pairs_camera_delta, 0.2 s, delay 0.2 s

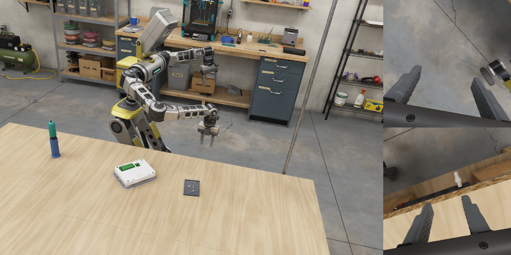R 84 89 1778, -10 86 50, 95 23 -22, 45. L 125 -307 2128, 11 90 42, -92 25 -30, 77. Base. Camera 1036, 9 -87 -49

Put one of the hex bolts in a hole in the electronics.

R: position x=+0 y=+0 z=+0 | L: position x=+0 y=+0 z=+1 | base forward=+116 left=+0 turn_left=+0.1
